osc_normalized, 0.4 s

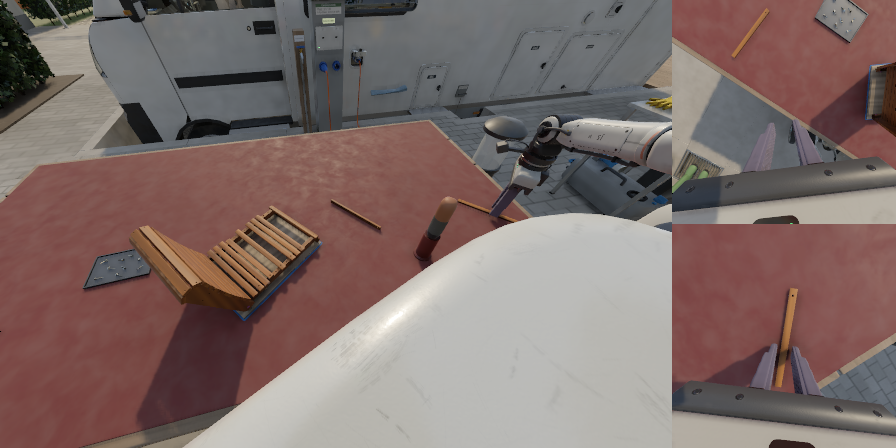R 248 -737 24, 0 0 -100, 37 -93 0, 26. L 380 373 258, 0 0 -100, 34 -94 0, 32. Base. Head -35 50. Camera 133 -44 535, 53 -37 -77, -57 -82 0

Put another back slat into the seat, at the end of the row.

[0.016, 0.006, -0.041, 0.000, 0.002, -0.014, 0.59, 0.000, 0.000, 0.000, 0.000, 0.000, 0.000, 0.49, 0.000, 0.000, 0.000, 0.000, 0.000]
